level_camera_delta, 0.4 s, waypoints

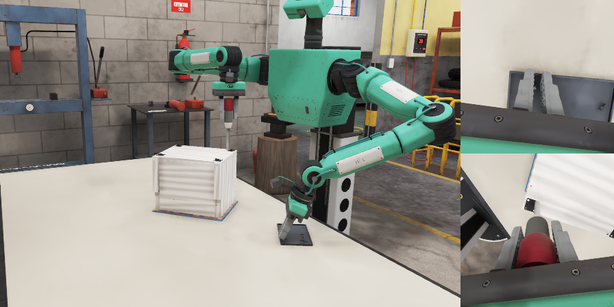R -2 228 1498, 0 100 -1, -98 0 -21, 36. L 169 538 1185, -37 93 3, 10 0 100, 10. Base. Camera 559, 0 24 97, 100 -2 0

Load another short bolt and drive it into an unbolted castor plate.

R500504500502501501491 L500502501501500500503 B500500500
